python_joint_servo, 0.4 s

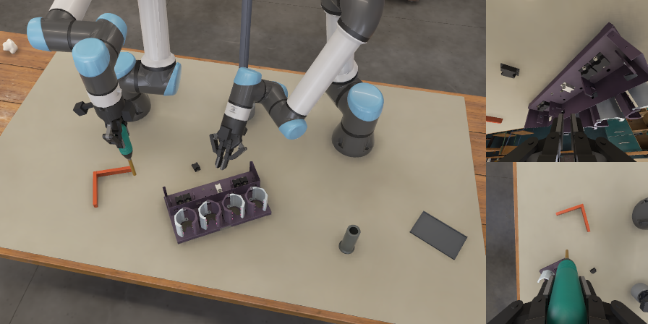R joints 5 -13 104 91 89 -89, 442 -243 1089, -1 2 -100, -100 -8 1, 36. L joints 53 11 137 182 113 25, 324 0 879, 62 -18 -77, 34 94 5, 10. Camera 1122 219 2011, -58 -11 -81, -19 98 0
right.servo_j([0.094, -0.226, 1.819, 1.595, 1.547, -1.557])
right.gripper.move(0.036)
left.servo_j([0.925, 0.194, 2.392, 3.173, 1.967, 0.439])
left.gripper.move(0.010)

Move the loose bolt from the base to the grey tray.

right.servo_j([-0.080, -0.229, 1.803, 1.577, 1.557, -1.594])
right.gripper.move(0.026)
left.servo_j([0.711, 0.155, 2.125, 2.556, 1.559, -0.188])
